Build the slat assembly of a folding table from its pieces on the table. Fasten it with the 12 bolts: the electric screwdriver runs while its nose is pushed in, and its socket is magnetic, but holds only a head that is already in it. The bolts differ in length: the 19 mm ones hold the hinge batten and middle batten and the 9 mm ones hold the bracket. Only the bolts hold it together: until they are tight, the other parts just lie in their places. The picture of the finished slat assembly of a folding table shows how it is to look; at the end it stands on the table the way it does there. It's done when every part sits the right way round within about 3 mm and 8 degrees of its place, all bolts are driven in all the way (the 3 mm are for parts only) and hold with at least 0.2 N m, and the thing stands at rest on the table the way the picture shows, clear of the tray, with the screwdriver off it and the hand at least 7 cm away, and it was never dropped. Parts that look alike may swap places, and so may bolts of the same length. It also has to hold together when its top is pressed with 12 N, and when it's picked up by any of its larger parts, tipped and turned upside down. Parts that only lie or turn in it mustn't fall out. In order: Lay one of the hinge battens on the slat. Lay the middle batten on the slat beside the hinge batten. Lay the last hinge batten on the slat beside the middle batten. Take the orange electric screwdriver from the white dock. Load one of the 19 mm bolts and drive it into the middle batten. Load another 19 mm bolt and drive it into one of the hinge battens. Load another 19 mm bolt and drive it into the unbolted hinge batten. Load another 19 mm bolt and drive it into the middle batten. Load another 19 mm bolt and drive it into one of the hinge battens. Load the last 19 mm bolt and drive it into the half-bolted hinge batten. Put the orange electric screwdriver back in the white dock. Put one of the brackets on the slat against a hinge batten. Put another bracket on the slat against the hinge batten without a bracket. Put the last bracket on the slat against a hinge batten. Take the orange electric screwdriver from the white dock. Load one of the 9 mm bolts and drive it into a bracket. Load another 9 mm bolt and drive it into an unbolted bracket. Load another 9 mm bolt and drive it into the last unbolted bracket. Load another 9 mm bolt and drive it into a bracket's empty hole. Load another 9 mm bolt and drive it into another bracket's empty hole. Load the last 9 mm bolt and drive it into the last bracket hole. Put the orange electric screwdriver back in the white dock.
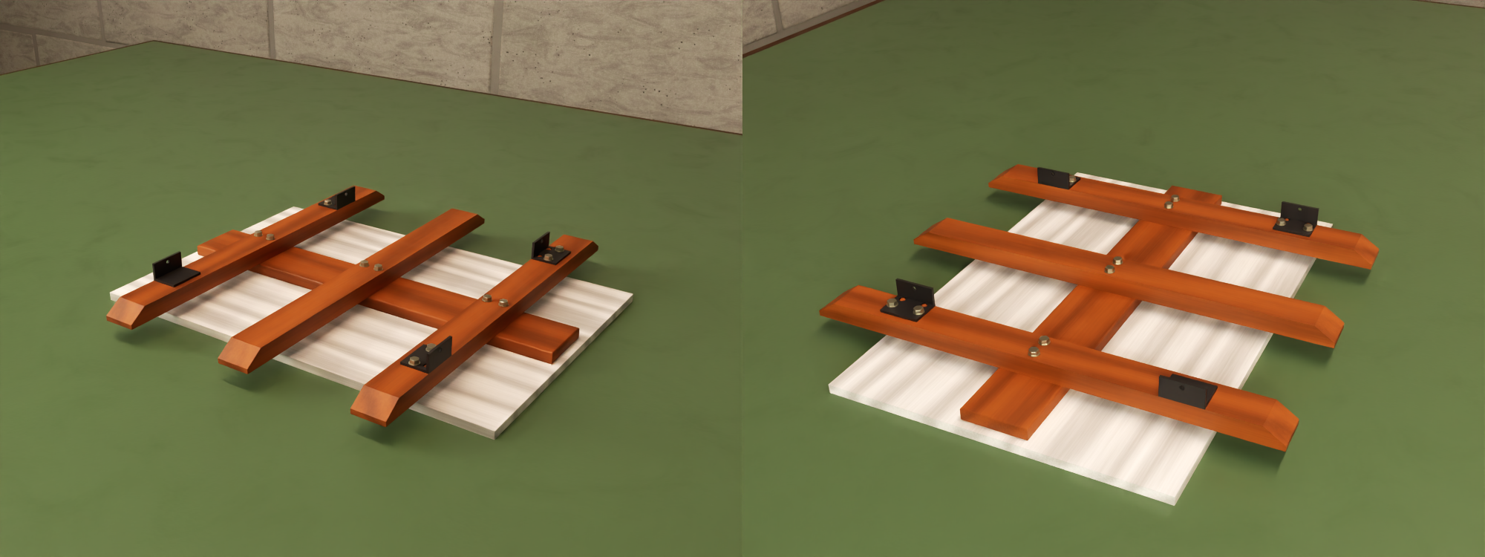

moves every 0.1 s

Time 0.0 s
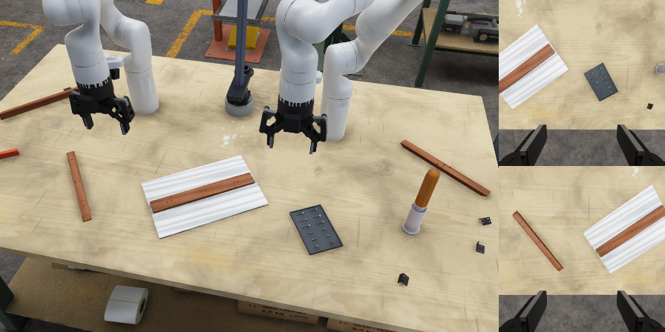C545 R413681461501600502597500477086e380590532 L523677441498600499598502479085e587593486

hold
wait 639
R498500501500502500500
R496500502500506500500
R491500504500512500500
R486501506500518500500
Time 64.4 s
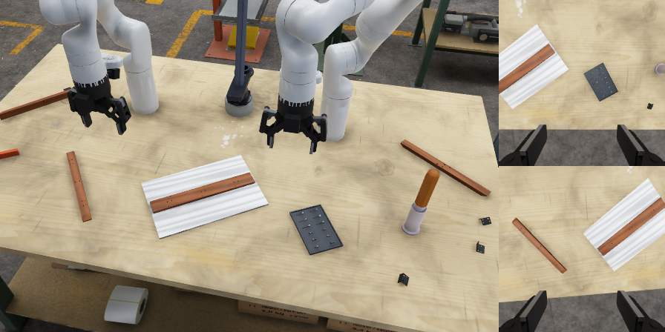C545 R410682463501600502593500464086e381589533 L523677441498600499598502479085e587593486

R482503508500524500500
R481506509500527500500
R480511509500528500500
R479515509500528500500
R479518510500528500500
